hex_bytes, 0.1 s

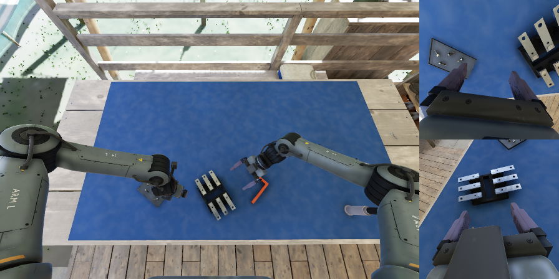R 141 797 126, -64 67 -38, -50 1 87, 94. L -158 791 69, -1 100 0, 94 1 -34, 94. Base. Head 0 68. Camera 904, 0 93 37, 100 0 0

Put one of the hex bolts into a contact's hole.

8008008008008008000057B86FA8617F97ED8DA000800800800800800
